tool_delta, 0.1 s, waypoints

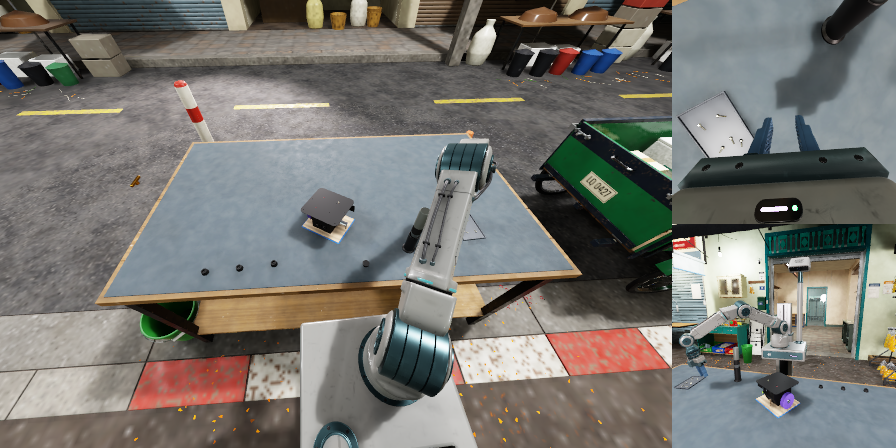R 438 678 592, -19 96 -19, -96 -13 26, 32. Base. Camera 753, 0 78 62, 100 0 0

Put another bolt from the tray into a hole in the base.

R478416511514477483500 B500500500
